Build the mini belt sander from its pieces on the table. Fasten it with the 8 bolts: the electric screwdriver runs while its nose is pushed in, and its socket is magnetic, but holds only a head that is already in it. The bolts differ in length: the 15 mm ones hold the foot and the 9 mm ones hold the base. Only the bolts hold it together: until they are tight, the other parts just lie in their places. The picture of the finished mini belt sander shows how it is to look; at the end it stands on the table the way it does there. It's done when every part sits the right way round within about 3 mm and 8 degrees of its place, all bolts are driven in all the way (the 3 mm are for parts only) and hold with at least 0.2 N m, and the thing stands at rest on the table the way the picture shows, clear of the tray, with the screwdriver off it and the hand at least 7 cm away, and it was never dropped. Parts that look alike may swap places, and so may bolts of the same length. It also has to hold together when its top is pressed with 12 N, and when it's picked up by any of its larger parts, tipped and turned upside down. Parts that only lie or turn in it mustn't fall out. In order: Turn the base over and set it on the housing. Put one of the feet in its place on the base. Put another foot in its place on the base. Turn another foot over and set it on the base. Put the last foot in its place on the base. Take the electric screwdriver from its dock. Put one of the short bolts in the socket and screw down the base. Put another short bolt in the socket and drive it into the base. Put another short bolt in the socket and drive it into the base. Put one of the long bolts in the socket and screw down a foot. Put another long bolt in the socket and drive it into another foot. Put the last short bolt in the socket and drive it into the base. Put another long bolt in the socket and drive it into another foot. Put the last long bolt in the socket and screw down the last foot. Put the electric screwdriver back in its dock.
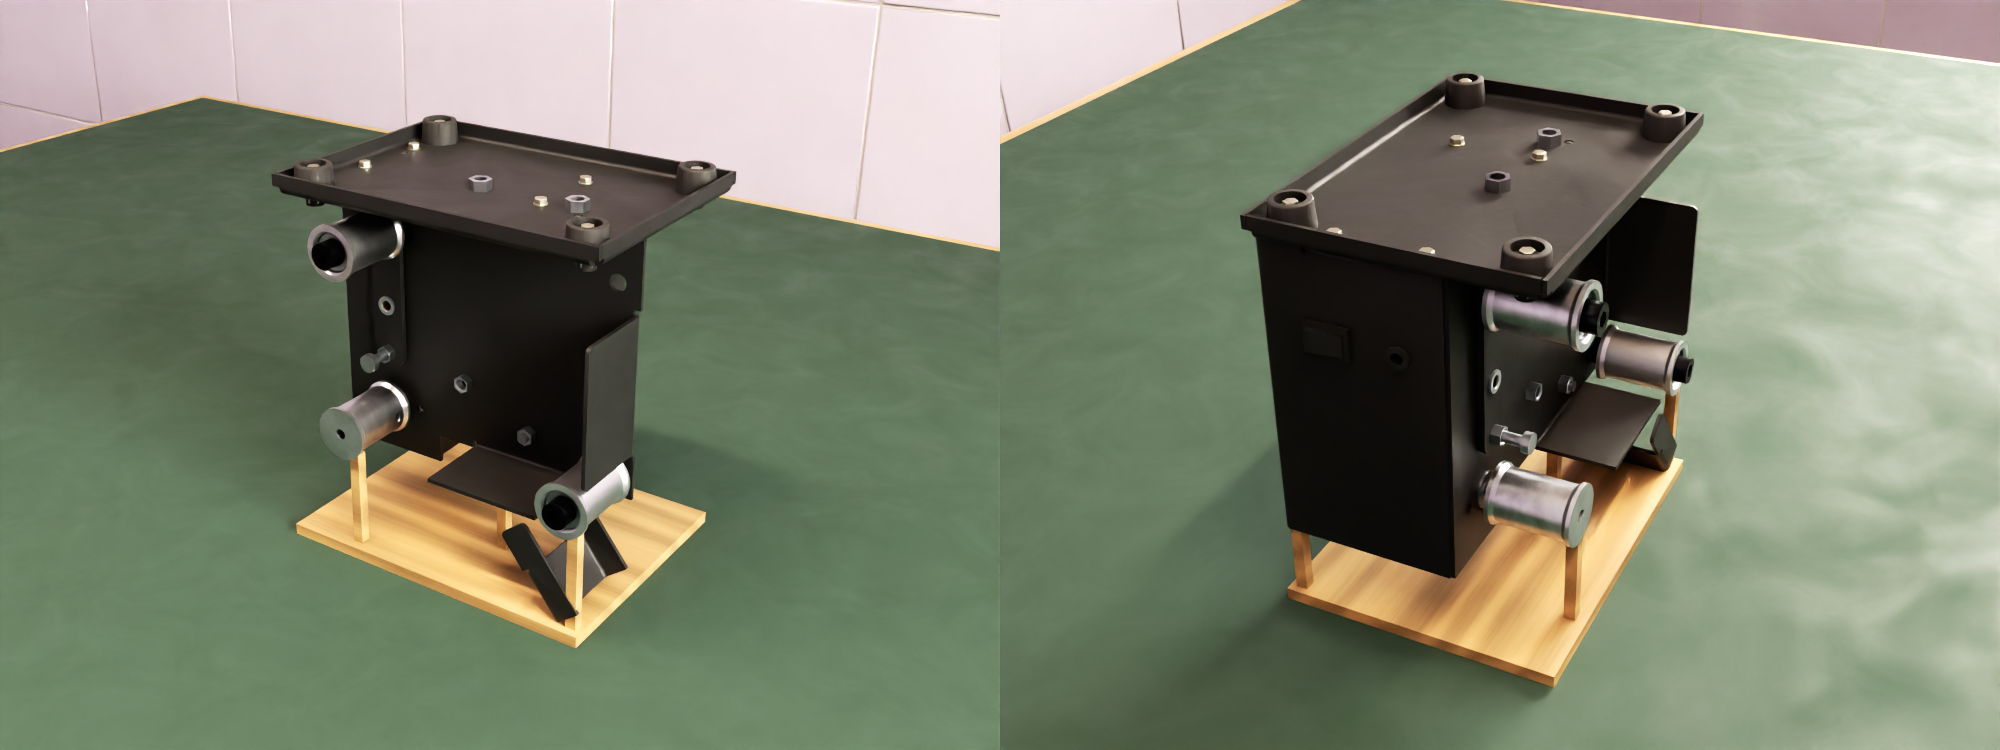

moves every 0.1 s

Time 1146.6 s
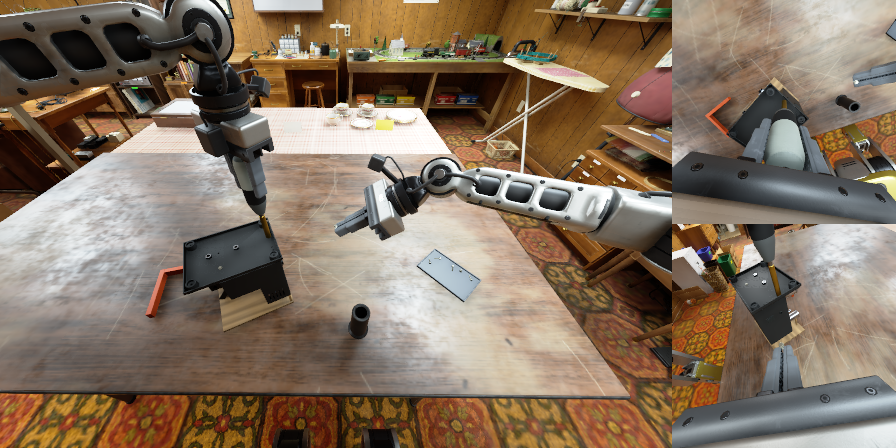C546 R500588329420560499499500600002e602546288 L462562330500600500583500444037e402514291 E500546

hold
hold
hold
hold
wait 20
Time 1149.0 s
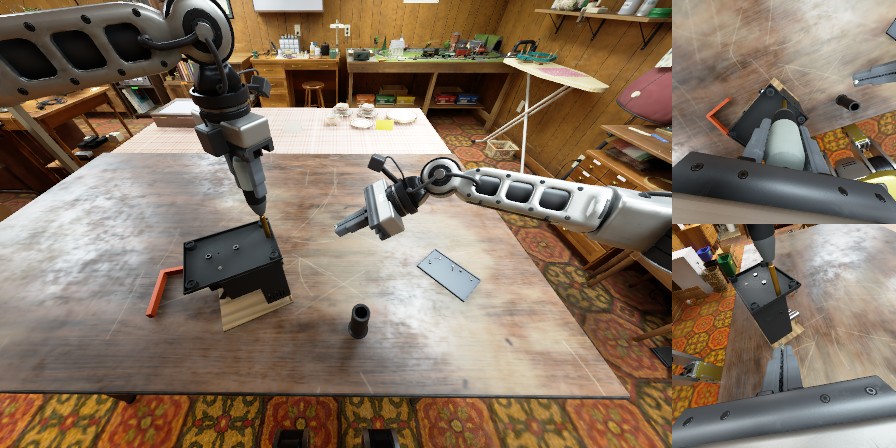C546 R500588329420560499499500600002e602546288 L462562330500600500582500443037e402514291 E500546

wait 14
L500505500
L500501500
L500493500
L500482499500499500500
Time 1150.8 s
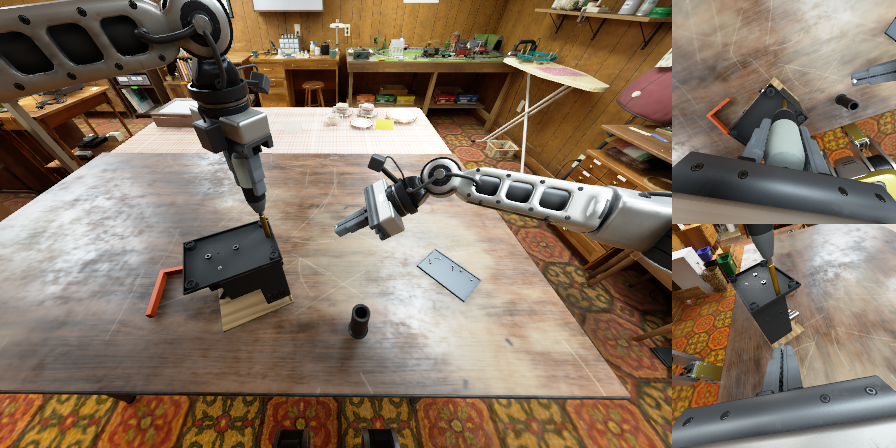C546 R500588329420560499499500600002e602546287 L462560329500600500582500443037e403513290 E500546

L506475498501494500500
L520476496502485501500
L532482493501478501500
R501500500 L541488490498474501500
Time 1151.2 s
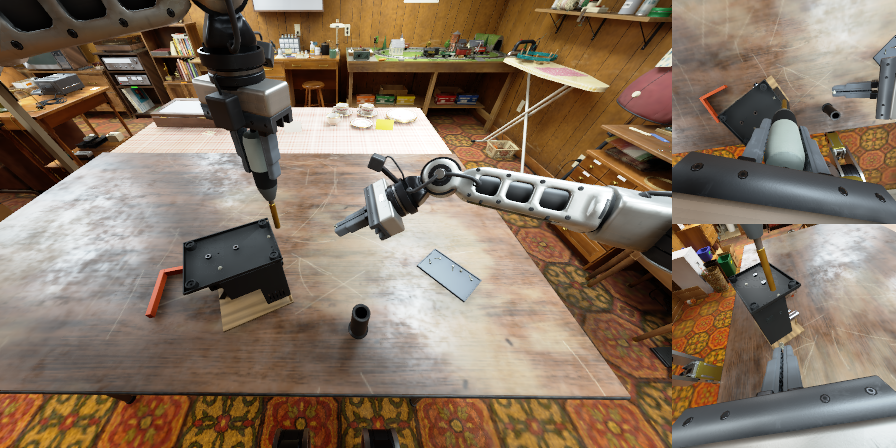C546 R500588329420560499499500600002e602546287 L472551327498600500594502465037e409508292 E500546

L545491487496474501500
L546493485497478500500
L543494487500483499500e532488506
L537498494502487499500
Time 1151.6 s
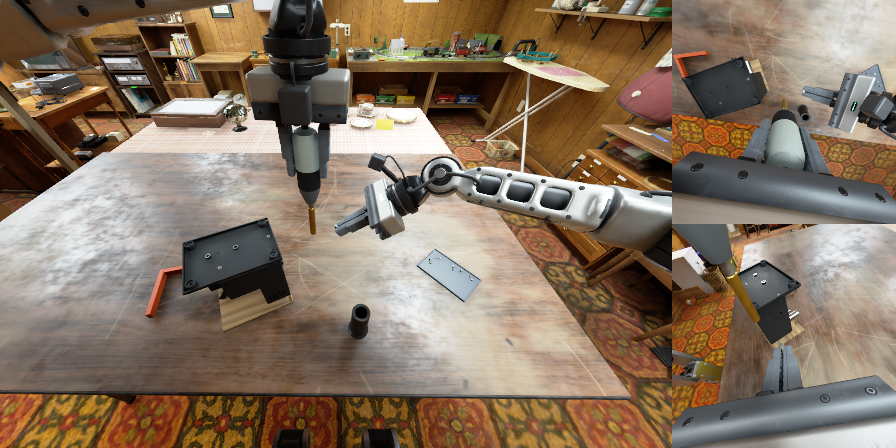C546 R500587329420560499499500600002e602546287 L491548322499600497600501495037e424502297 E500546

L527502502503491499500
L516504507
L507504507
L502501504
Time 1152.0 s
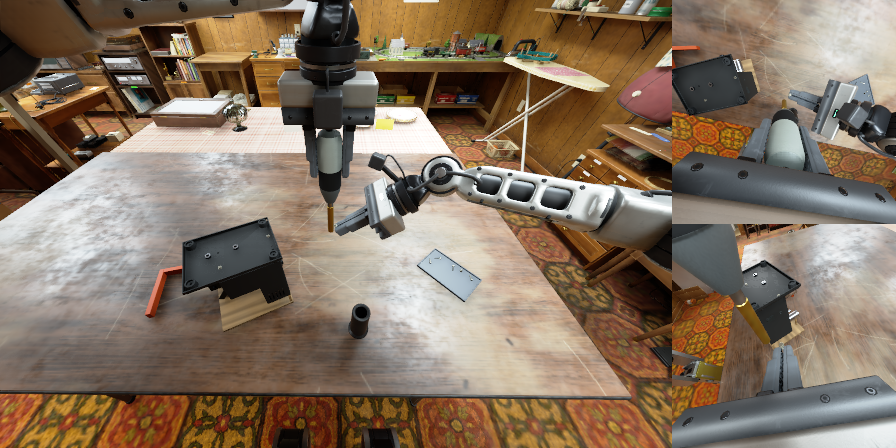C546 R500587329420560499499500600002e602546287 L497549324499600499600501500037e431502299 E500546

hold
L500499500
hold
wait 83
L501499502
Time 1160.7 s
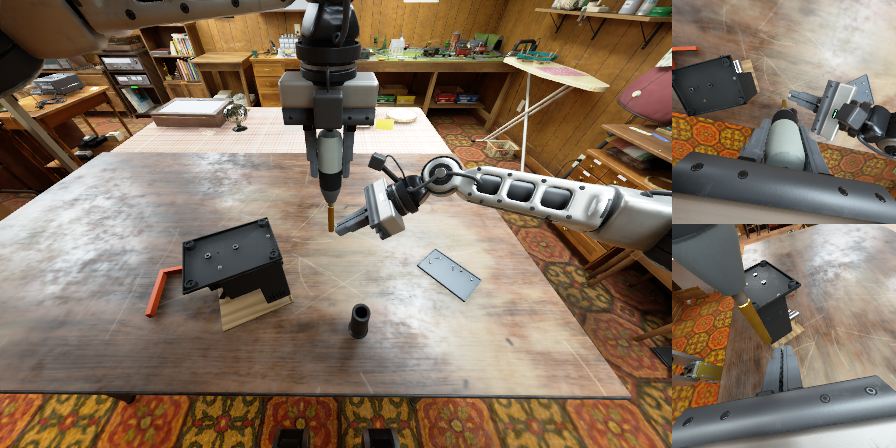C546 R500587329420560499499500600002e602546287 L497550324500600499600500500037e431502299 E500546

L502498504
L502498504
L502499504
L503499504
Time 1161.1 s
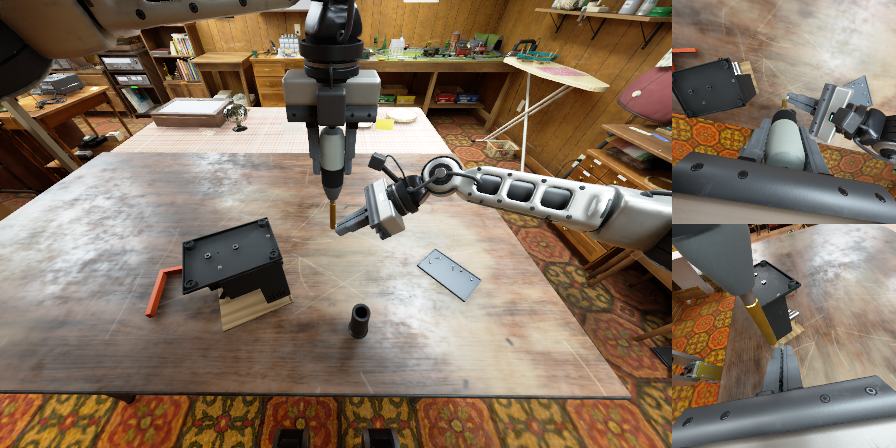C546 R500587329420560499499500600002e603546287 L498549326500600499600500500037e432502299 E500546

L503498505
L502498504
L502499504
L501501503
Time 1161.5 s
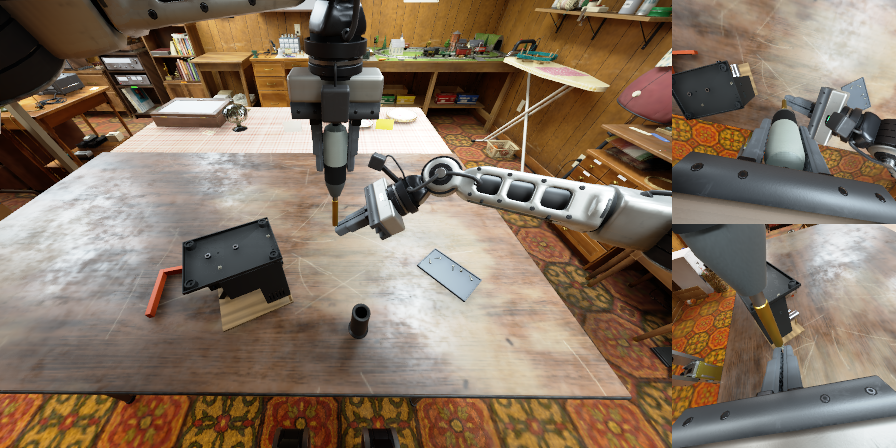C546 R500587329420560499499500600002e602546287 L499549328500600499600500500037e434502299 E500546

L501501501
L500500500
R500499500 L500500500
hold
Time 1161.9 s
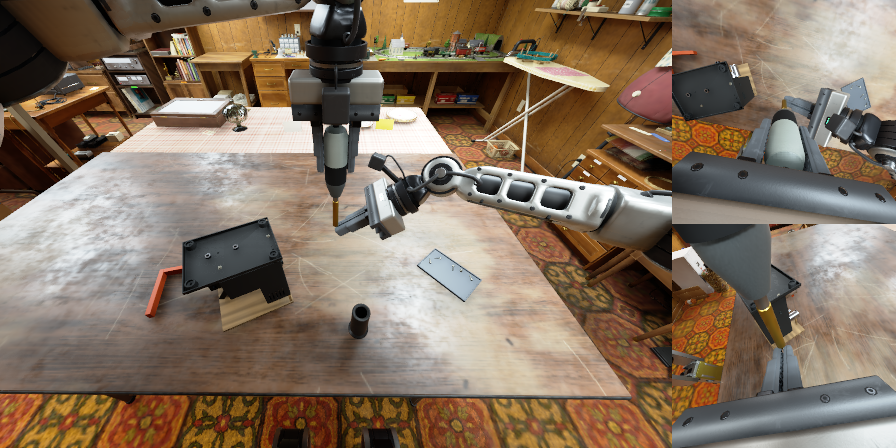C546 R500587329420560499499500600002e602546287 L499550328500600500600500500037e434503300 E500546

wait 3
L500499500
L500499501
hold
L499499499
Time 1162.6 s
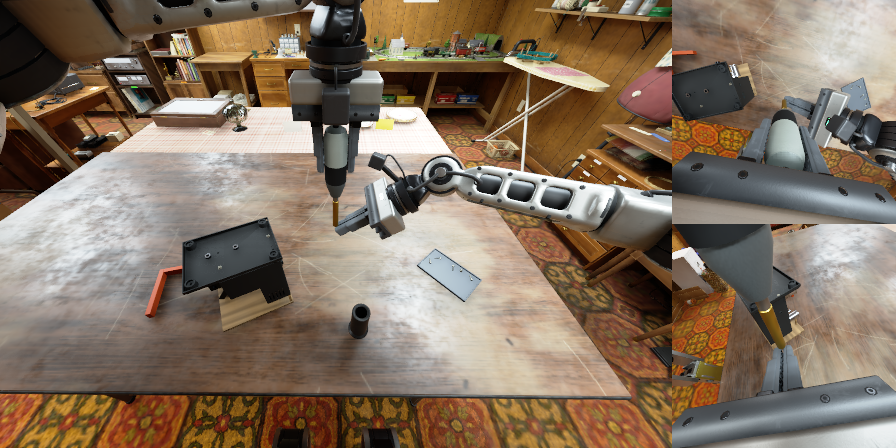C546 R500587329420560499499500600002e602546287 L499550329500600499600500500037e434503300 E500546

L499499498
L499499497
L500499498
L501500499
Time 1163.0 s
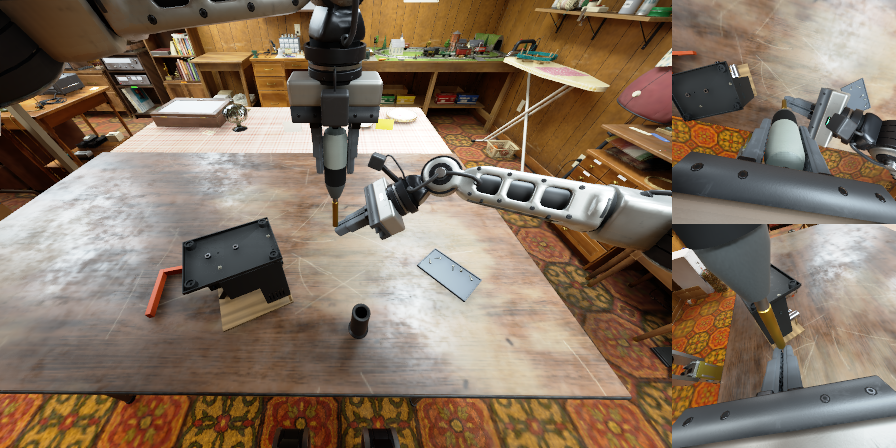C546 R500587329420560499499500600002e602546287 L499550328500600500600500500037e434503299 E500546

L502500500
L502499501
L501499501
L499499501
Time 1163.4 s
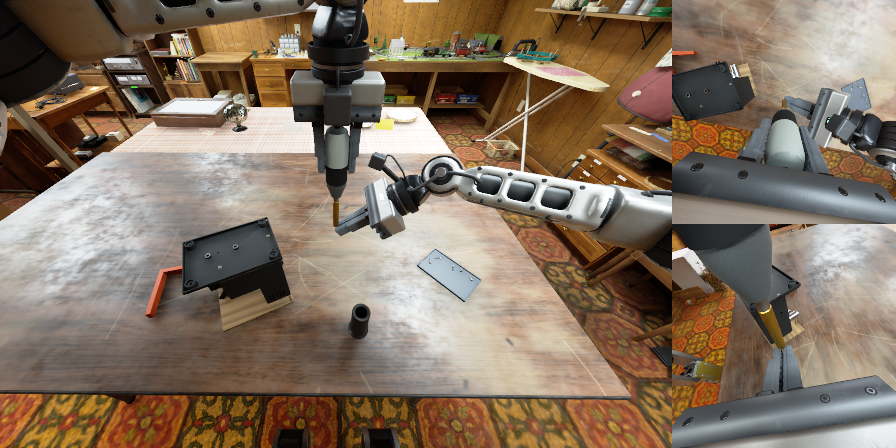C546 R500587329420560499499500600002e602546287 L500550328499600500600501500037e435503300 E500546

hold
L499500499
L500500499500505500500
L500500499500511500500
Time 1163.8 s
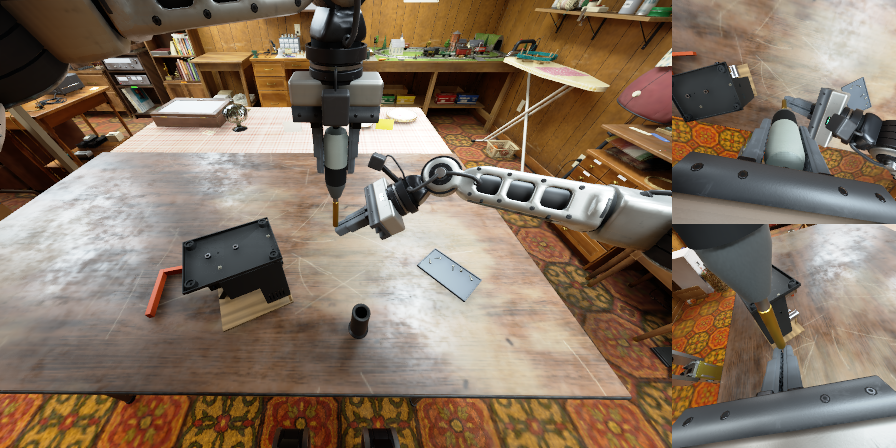C546 R500587329420560499499500600002e602546287 L499550328500600500600500497037e434503300 E500546

L499500499500518500500
L499500499500523500500
L499499500500526500500
L499499500499527501500
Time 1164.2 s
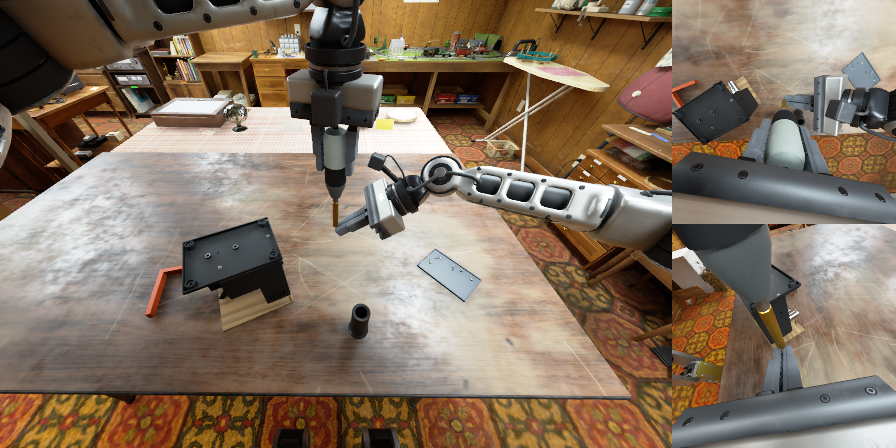C546 R500587329420560499499500600002e602546287 L499550328500600500594500466037e434505300 E500546

L499500500499527500500
L500500499500528500500
L499500499500528500500
L500499500500528501500
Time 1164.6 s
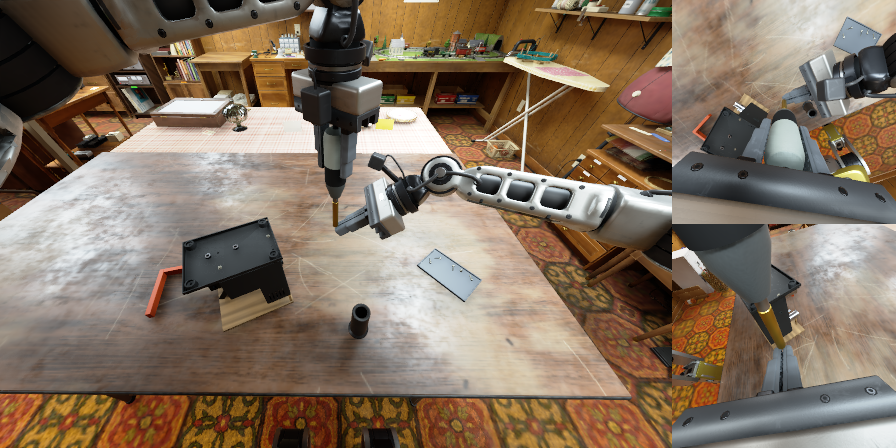C546 R500587329420560499499500600002e602546287 L499550328500600500572500430037e434506301 E500546

L500500501499527500500
L499500500499527500500
L499500500500528500500
L499499500500528500500
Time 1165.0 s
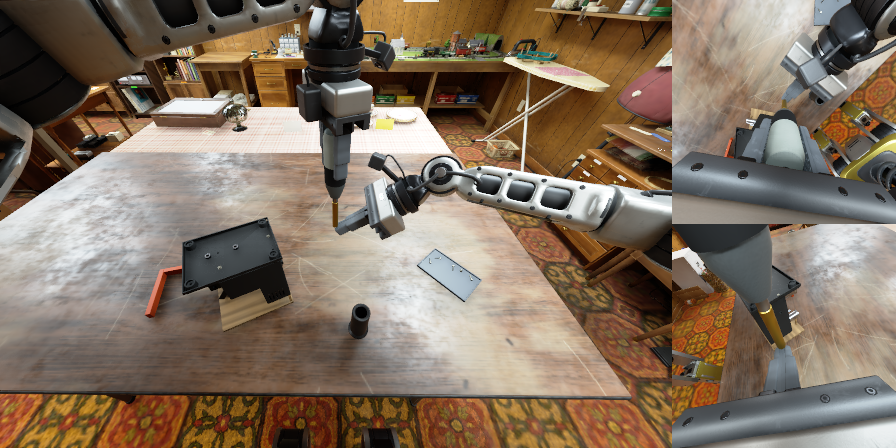C546 R500587329420560499499500600000e602546287 L499551329500600500542500409037e434508301 E500546

L500499500500527500500
L500499500500525500500
L500499500500522501500
L500499500500520500500
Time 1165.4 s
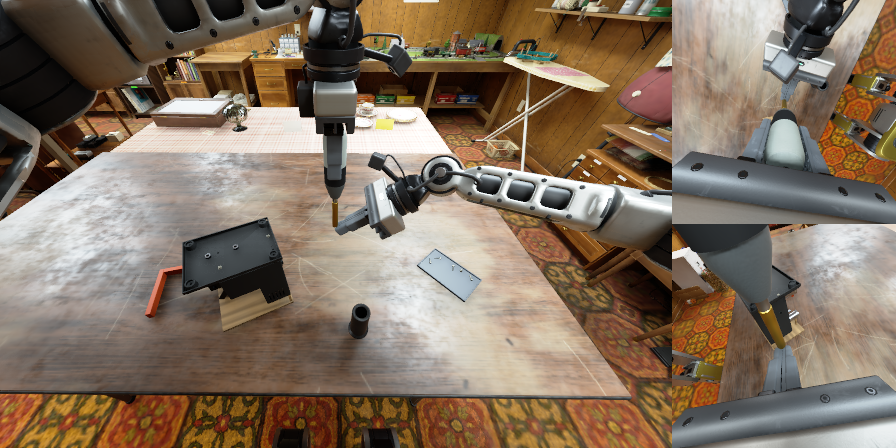C546 R500587329420560499499500600000e602546287 L499551329499600500501500400037e434510302 E500546

L500500501499515500500e500499500
L500500500499511500500
L500499500500506500500
hold
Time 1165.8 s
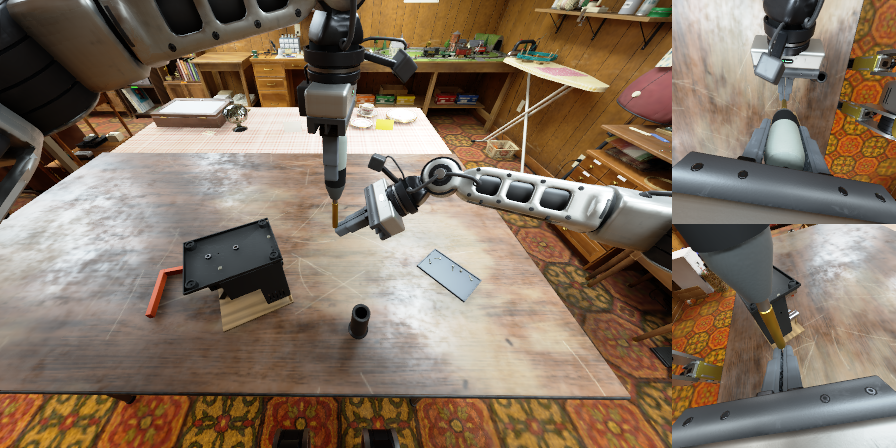C546 R500588329420560499499500600002e602546287 L499551329499600500483500401037e434510302 E500546

L500499500500500500500
hold
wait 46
R500500500500500500514
R500500500500500500507
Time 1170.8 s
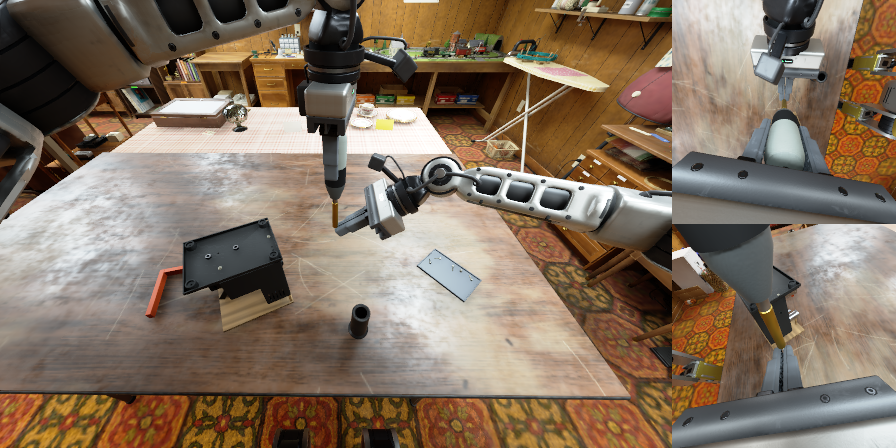C546 R500588329420560499499500600002e602546287 L499551329499600500483500401037e434510302 E500546

hold
hold
R501501499
R507501499
